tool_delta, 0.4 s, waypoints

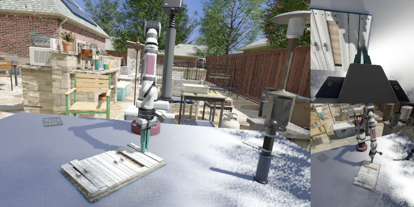R -19 360 755, 0 100 0, 68 0 73, 7. Camera 396, 2 21 98, 100 -7 0

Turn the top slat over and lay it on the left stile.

R500500505500500500494
